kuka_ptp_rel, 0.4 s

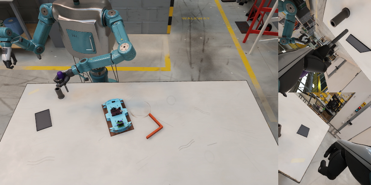R joints 30 24 19 123 36 -113 -7, 460 -360 222, 0 0 -100, 98 17 0, 4, tips 18 33 106, 18 61 107, 6 43 74. L joints 89 39 -106 113 -24 -28 15, 565 20 239, 97 -20 -14, 22 97 13, 0, tips 36 -62 103, 20 -35 71, 6 -34 70. Torso joints 294. Base. Camera 1223 721 1148, -62 -16 -77, -25 97 -1

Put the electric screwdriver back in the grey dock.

L: PTP_REL {A1 1.01, A2 -7.91, A3 -0.35, A4 -0.34, A5 4.93, A6 -5.94, A7 -2.45}
